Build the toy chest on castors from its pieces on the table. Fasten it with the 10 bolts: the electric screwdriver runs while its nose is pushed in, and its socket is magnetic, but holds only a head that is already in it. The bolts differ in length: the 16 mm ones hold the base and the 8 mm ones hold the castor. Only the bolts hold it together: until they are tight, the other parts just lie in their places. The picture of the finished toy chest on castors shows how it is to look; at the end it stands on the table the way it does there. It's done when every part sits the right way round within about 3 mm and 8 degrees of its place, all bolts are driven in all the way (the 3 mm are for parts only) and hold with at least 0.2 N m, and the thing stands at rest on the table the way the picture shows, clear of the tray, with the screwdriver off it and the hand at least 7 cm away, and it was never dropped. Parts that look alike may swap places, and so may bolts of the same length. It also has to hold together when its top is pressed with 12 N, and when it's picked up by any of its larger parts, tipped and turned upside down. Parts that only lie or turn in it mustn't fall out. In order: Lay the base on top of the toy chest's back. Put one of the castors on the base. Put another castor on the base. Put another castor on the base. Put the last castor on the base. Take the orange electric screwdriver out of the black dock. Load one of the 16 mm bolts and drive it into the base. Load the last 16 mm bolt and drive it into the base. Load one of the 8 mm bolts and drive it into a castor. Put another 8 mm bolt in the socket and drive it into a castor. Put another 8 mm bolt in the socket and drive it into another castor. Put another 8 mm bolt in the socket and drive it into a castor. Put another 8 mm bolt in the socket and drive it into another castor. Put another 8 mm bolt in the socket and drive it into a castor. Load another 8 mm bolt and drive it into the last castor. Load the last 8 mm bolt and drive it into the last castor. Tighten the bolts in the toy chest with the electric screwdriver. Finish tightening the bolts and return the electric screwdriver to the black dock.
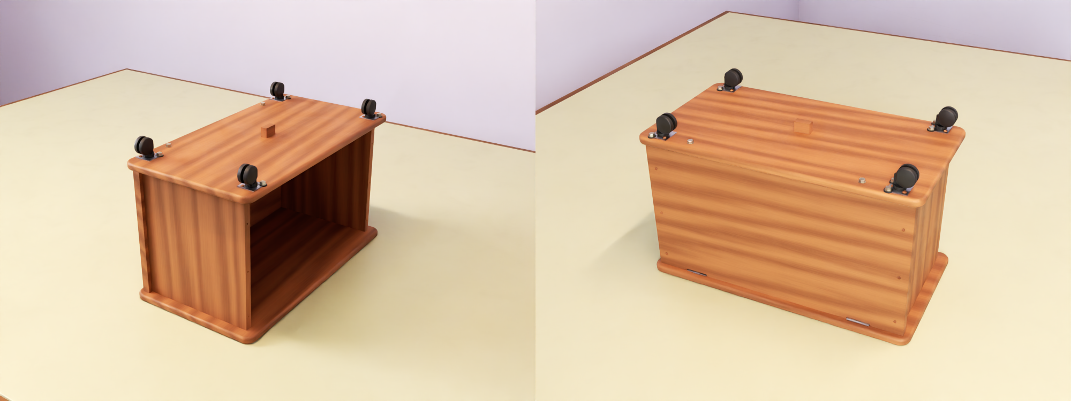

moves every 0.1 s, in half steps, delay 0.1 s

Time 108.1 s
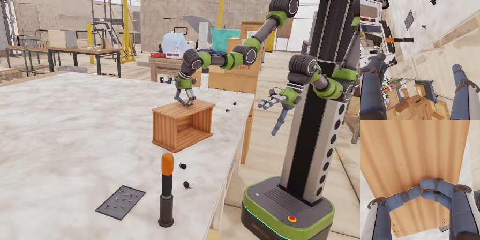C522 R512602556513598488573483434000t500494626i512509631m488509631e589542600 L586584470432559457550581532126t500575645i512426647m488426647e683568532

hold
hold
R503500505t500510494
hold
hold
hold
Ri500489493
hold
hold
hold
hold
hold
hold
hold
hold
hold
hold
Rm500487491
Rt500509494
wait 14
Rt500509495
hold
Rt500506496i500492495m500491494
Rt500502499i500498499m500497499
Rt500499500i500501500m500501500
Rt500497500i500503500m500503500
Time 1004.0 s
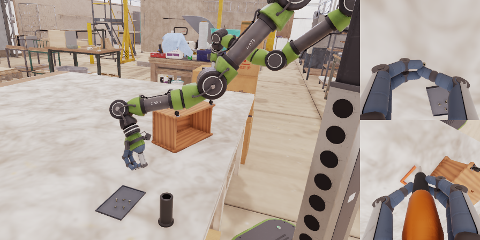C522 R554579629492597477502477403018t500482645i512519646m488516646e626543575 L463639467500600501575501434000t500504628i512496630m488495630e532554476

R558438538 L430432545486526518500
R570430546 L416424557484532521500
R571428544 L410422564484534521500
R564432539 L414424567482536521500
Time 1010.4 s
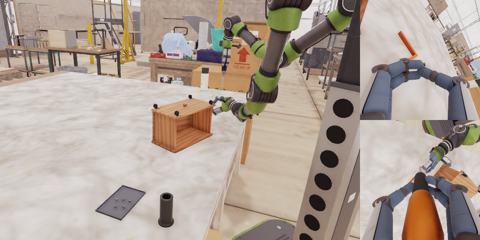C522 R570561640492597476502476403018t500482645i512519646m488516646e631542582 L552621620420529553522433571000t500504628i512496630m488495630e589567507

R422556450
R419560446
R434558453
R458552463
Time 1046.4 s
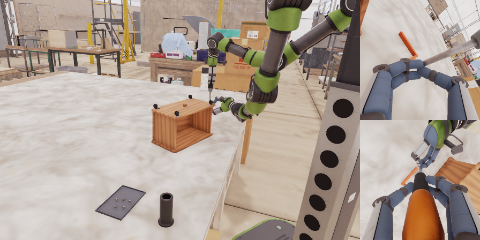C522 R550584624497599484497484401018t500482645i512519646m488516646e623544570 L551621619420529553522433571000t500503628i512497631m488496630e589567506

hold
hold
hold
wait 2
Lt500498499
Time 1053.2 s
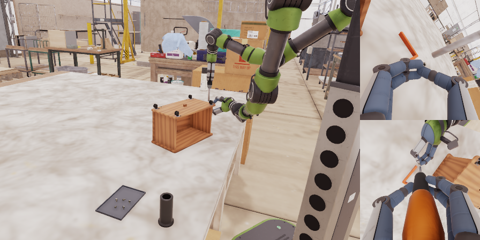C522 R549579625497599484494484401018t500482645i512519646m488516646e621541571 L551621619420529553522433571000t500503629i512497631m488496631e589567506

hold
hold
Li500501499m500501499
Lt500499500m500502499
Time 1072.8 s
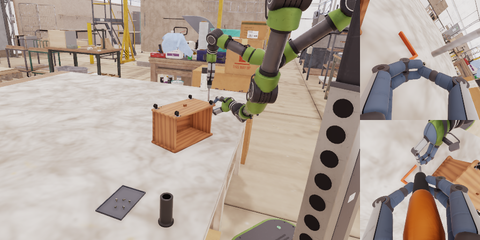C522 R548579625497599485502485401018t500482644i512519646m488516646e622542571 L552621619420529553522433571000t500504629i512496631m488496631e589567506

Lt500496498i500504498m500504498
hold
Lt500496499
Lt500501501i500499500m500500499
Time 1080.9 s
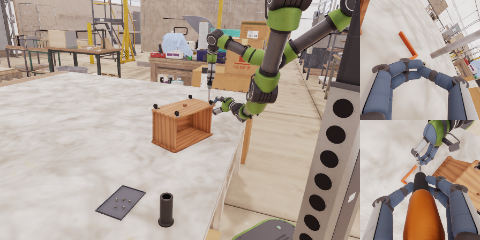C522 R549580624497599485501485401018t500482645i512519646m488516646e622542571 L552621619420529553522433571000t500504629i512496631m488496631e589567506

R513510496500506498500
R507508497 L500496498
R503506496
R503504496
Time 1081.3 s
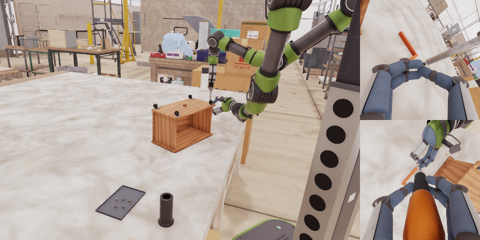C522 R551583624497599485497485401018t500482645i512519646m488516646e624544570 L552621619420529553522433571000t500504629i512496631m488496631e589567506

R503504496
hold
R500500498500490502500
R500498498501482504500
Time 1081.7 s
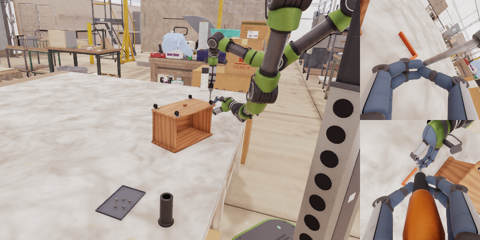C522 R551584624497599485497485401018t500482645i512519646m488516646e624544570 L552621619420529553522433571000t500504629i512496631m488496631e589567506

R500498498502492502500 Lt500496498i500504498m500504498
R501498496500512498500
R503498496499528496500 L502498498t500497499
R505500497499532496500 Lt500497499
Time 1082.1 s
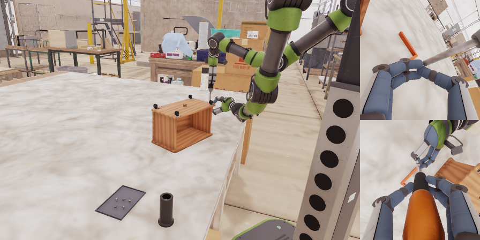C522 R551584624497599485499485401018t500482645i512519646m488516646e624545570 L552621619420529553522433571000t500503628i512496631m488497630e589567506

R506500499500514498500
R504498501502488502500
R502498502501470504500
R498498500501464506500
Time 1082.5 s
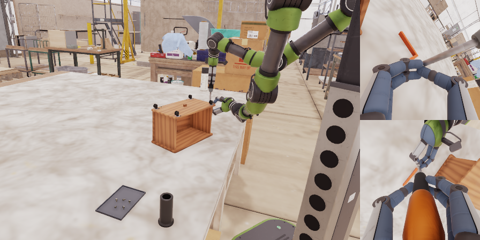C522 R551584624497599485494485401018t500482645i512519646m488516646e623544570 L552621619420529553522433571000t500503629i512496631m488497631e589567506

R498498498500486502500
R501498496500512498500
R503498496501524496500
R503500496500522498500
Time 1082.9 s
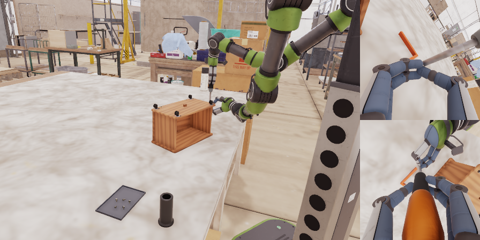C522 R551584624497599485499485401018t500482645i512519646m488516646e624545570 L552621619420529553522433571000t500503629i512496631m488497631e589567506

hold
R502498498500506500500
hold
hold
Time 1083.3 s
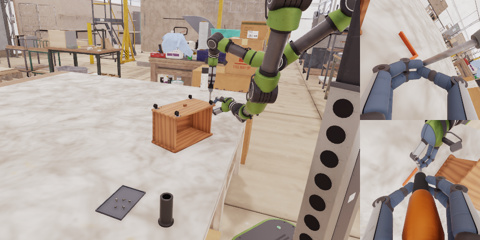C522 R551584624497599485492485401018t500482645i512519646m488516646e623544570 L552621619420529553522433571000t500503629i512496631m488497631e589567506

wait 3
Lt500498499m500503499
hold
L502498498i500503499
L502500498t500499500
L502504498m500503499
L502508498
Rt500520491 L503512496i500502498
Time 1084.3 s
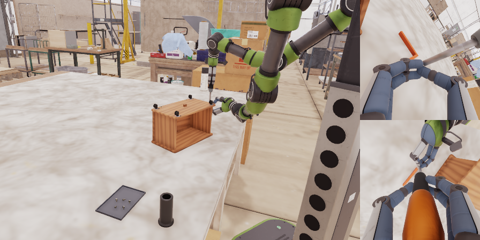C522 R551585624497599485492485401018t500482645i512519646m488516646e623544570 L552621619420529553522433571000t500503629i512497632m488496631e589567507

L503516494
R500494498 L501516494t500499499
L501512494t500502500i500498500m500500499
L501506496
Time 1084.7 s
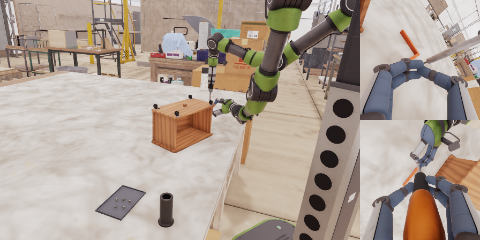C522 R551585624497599485492485401018t500482645i512519646m488516646e623544570 L552624619420529553522433571000t500503629i512498630m488496632e590566509

L502496498
R502496498
Li500501500
Li500501500
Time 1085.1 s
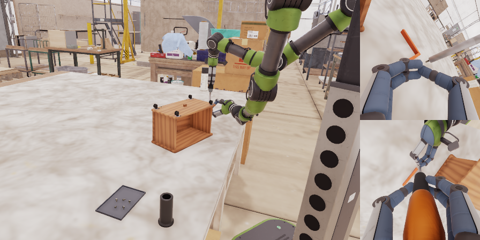C522 R551585624497599485492485401018t500482645i512519646m488516646e623544570 L552624619420529553522433571000t500505629i512496631m488496631e590566509

L500498498
hold
hold
hold
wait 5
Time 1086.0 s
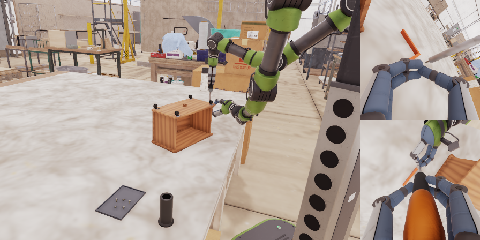C522 R551585624497599485492485401018t500482645i512519646m488516646e623544570 L552624619420529553522433571000t500505629i512496631m488496631e590566509

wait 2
R502494498
R502488498
R503476496
R503458493502496500500
R501444474504490501500
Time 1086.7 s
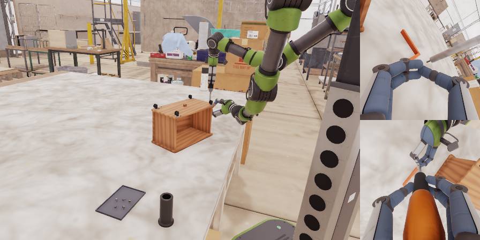C522 R551583624497599485492485401018t500482645i512519646m488516646e623544570 L552624619420529553522433571000t500505629i512496631m488496631e590566509

R499440441506478501500
R496440407508470502500
R494444387508464502500
R491442380508462502500
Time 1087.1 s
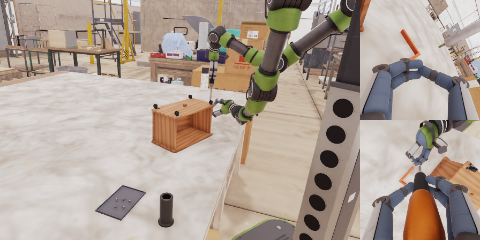C522 R550574616497599488502488401018t500482645i512519646m488516646e624546566 L552624619420529553522433571000t500505629i512496631m488496631e590566509

R493442380508460502500
R495440381508460502500
R497440381508460502500
R497440381508462502500
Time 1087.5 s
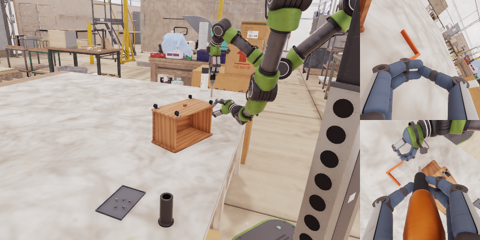C522 R549565596498600493525494403018t500482645i512519646m488516646e624550556 L552624619420529553522433571000t500505629i512496631m488496631e590566509

R497442381508462502500
R497456398506466501500
R499488431504476501500
R499514463
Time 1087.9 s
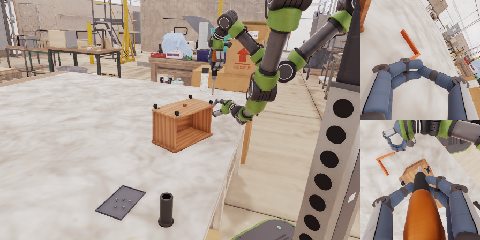C522 R547556577498600498546499411018t500482644i512519646m488516646e623552547 L552624619420529553522433571000t500505629i512496631m488496631e590566509

R498524487500496500500
R499518496
hold
hold
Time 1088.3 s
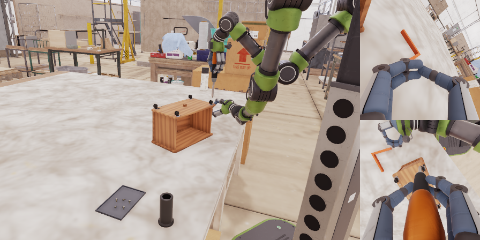C522 R547559572499600498550499414018t500482644i512519646m488516646e625553545 L552624619420529553522433571000t500505629i512496631m488496631e589566509

hold
hold
hold
hold
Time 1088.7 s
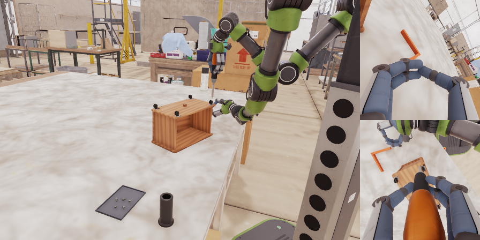C522 R547559572499600498550499414018t500482644i512519646m488516646e625553545 L552624619420529553522433571000t500505629i512496631m488496631e589566509

hold
hold
hold
hold
hold
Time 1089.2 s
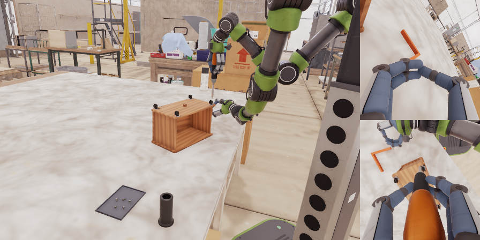C522 R547559572499600498550499414018t500482644i512519646m488516646e625553545 L552624619420529553522433571000t500505629i512496631m488496631e589566509

hold
hold
hold
hold
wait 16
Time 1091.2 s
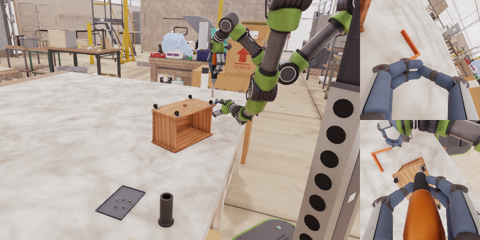C522 R547559572499600498550499414018t500482644i512519646m488516646e625553545 L552624619420529553522433571000t500505629i512496631m488496631e589566509

hold
hold
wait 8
R501496496
R497496493
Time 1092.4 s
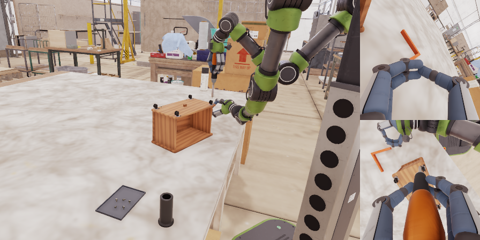C522 R547559572499600498550499414018t500482644i512519646m488516646e625553545 L552624619420529553522433571000t500505629i512496631m488496631e589566509

R496496491
R495498493
R497502495
R499508496
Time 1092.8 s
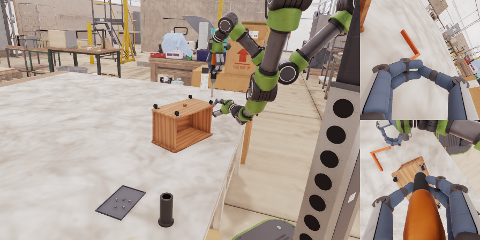C522 R546559571499600498550499414018t500482644i512519646m488516646e625553544 L552624619420529553522433571000t500505629i512496631m488496631e589566509

R501514496
R501520496
R501520496
R503518496
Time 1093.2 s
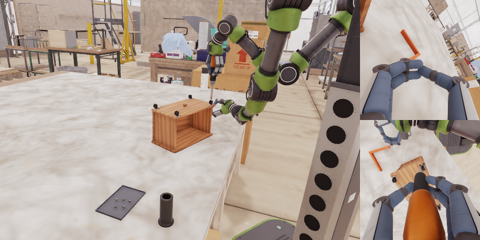C522 R545562571499600498550499414018t500482644i512519646m488516646e625554544 L552624619420529553522433571000t500505629i512496631m488496631e589566509

R503510496
hold
R502498498
Rt500520492
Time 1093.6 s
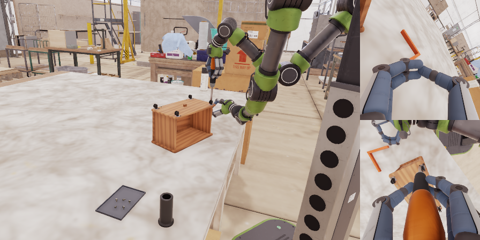C522 R545565570499600498550499414018t500482645i512519646m488516646e627555544 L552624619420529553522433571000t500505629i512496631m488496631e589566509

hold
hold
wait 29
R502498498
R504500499
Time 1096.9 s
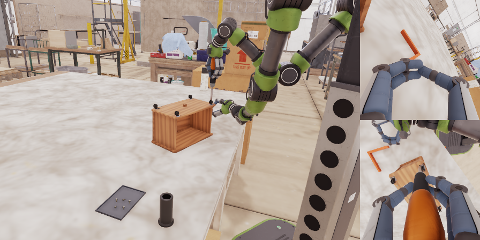C522 R545564570499600498550499414018t500482645i512519646m488516646e627555544 L552624619420529553522433571000t500505629i512496631m488496631e589566509

R504504499
R504504499
R502504498
R502506498
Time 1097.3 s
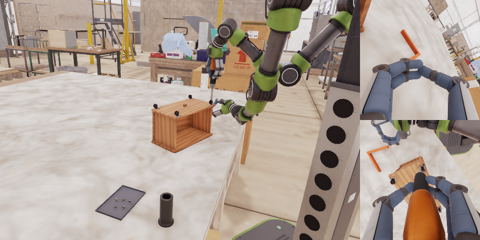C522 R545565570499600498550499414018t500482645i512519646m488516646e627555544 L552624619420529553522433571000t500505629i512496631m488496631e589566509

R502506498
hold
hold
hold
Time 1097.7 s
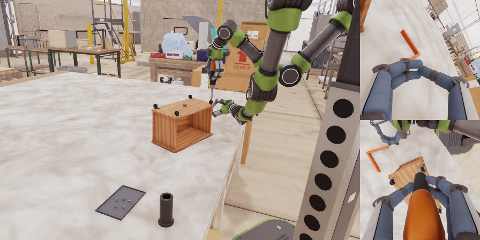C522 R545567570499600498550499414018t500482645i512519646m488516646e628555543 L552624619420529553522433571000t500505629i512496631m488496631e589566509

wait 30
Ri500482492
hold
hold
hold
R502500498
R502506498
R502514498
R502520498
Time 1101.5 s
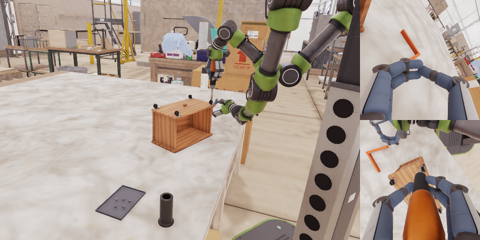C522 R545567570498600498550499414018t500482645i512519646m488516646e628556543 L552624619420529553522433571000t500505629i512496631m488496631e589566509

R502524498i500482493
R502522498
R502524498
R502526498t500520491i500484495m500484494
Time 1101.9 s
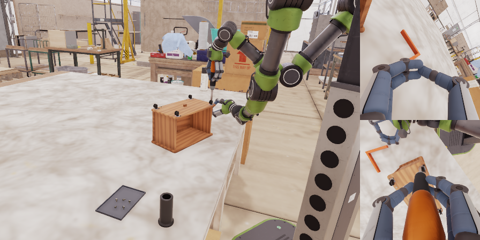C522 R545568570498600499550500414018t500482644i512519646m488516646e629556543 L552624618420529553522433571000t500505629i512496631m488496631e589566510

hold
hold
hold
hold
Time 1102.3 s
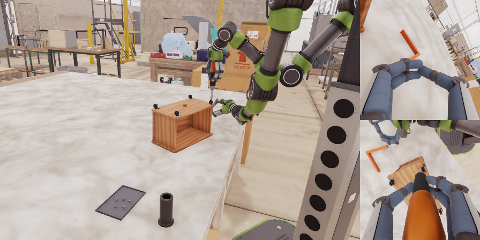C522 R545568570498600499550500414018t500483644i512519646m488516646e628556543 L552624618420529553522433571000t500505629i512496631m488496631e589565510

hold
hold
R504522499
hold
